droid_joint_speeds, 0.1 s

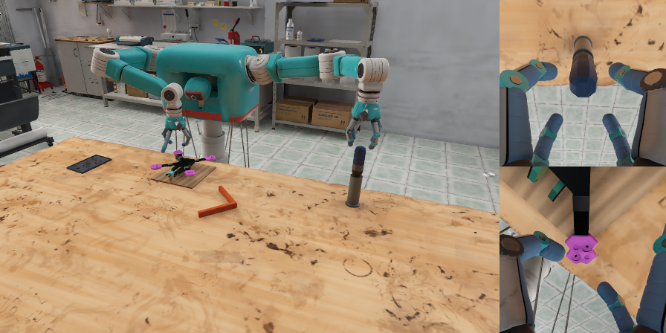R joints 99 22 -93 108 -89 69 15, 324 10 81, 0 0 -100, -1 -100 0, 48, tips 0 -31 111, 96 0 109, 0 31 111, -96 0 108. L joints 60 94 -55 51 -82 97 -71, 379 728 229, -1 0 -100, 71 -71 -1, 70, tips 0 42 123, 41 0 123, 0 -41 123, -41 0 123. Torso joints 388. Base. Camera 1450 790 635, -83 -34 -44, -38 93 0

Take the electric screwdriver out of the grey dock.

[0.03, 0.02, 0.02, 0.01, 0.03, 0.02, -0.01, 0.62, 0.000, 0.000, 0.000, 0.000, 0.000, 0.000, 0.000, 0.000, 0.000, 0.000, 0.000, 0.000, -0.38, -0.03, -0.03, 0.16, 0.17, -0.39, 0.07, 0.44, 0.000, 0.000, 0.000, 0.000, 0.000, 0.000, 0.000, 0.000, 0.000, 0.000, 0.000, 0.000, -0.015, 0.000, 0.000, 0.00]
